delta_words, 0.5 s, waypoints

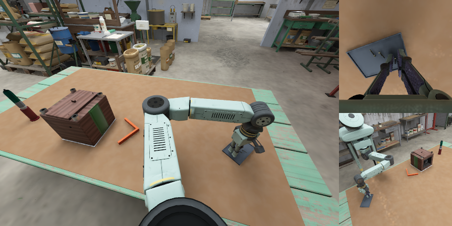R 316 554 325, 0 100 0, -95 0 -32, 10. Base. Head 14 43. Camera 581, 0 68 73, 100 0 0

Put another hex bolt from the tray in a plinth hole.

R right 1 down 9 near 1 tipaway 0 open 1 B500500500 E499500
